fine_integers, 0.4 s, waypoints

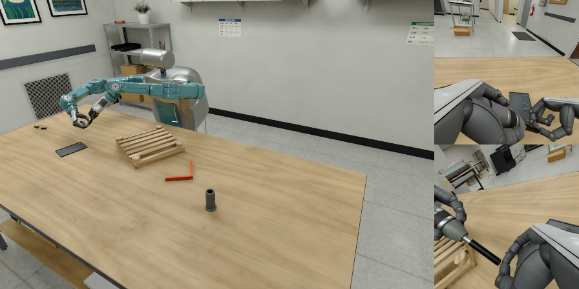R 638 -200 110, -45 76 -47, 89 33 -31, 0, tips 18 39 106, 20 51 108, 7 45 63. L 639 -122 195, -10 -69 -71, -97 -9 22, 25, tips 20 -27 123, 23 -68 124, 6 -67 124. Base. Camera 1487 1179 761, -75 -45 -49, -50 87 -2
63803,-19999,10959,-13420,-15910,-4183,0,1834,3854,10585,1955,5109,10813,658,4475,6298,63850,-12161,19498,18631,-15610,5250,2483,2019,-2736,12338,2331,-6752,12436,569,-6685,12381,0,0,0

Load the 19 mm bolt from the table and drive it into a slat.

63768,-19997,10964,-13419,-15916,-4183,0,1880,4284,10317,2006,4790,10592,655,4479,6292,63864,-11910,19733,15877,-19669,6804,1035,2210,-5840,11041,2133,-5080,11943,561,-5298,11785,1,7,-2
